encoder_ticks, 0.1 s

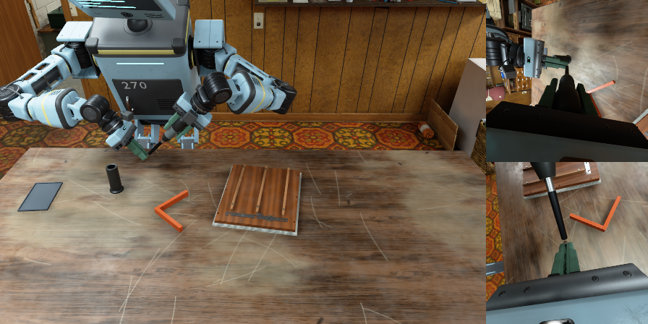R joints 104 29 -84 112 -100 56 -2, 446 43 902, 6 61 -79, 100 -9 0, 2. L joints 88 52 -46 112 -70 80 -131, 458 156 1003, -6 -70 -71, 7 71 -70, 36. Torso joints 392. Base. Camera 1488 387 1587, -83 -1 -56, -1 100 0
3236,2373,1087,3324,910,2682,2021,2,3051,2641,1522,3322,1247,2960,562,36,392,0,0,2048

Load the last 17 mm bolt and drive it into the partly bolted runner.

3241,2366,1091,3322,913,2687,2026,0,3052,2642,1523,3322,1248,2960,562,0,392,0,0,2048
